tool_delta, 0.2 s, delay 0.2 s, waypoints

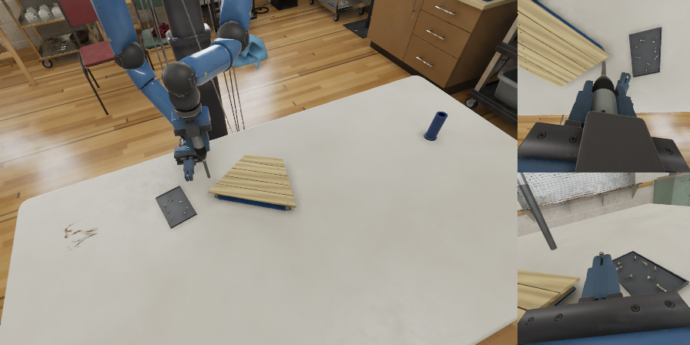R -284 754 631, 13 9 -99, -99 0 -13, 2. L -205 586 601, 0 100 1, -99 0 -17, 33. Base. Camera 832, -4 76 64, 100 6 0

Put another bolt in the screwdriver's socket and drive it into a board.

R499500500500500500498 L473561493500500500467 B500500500
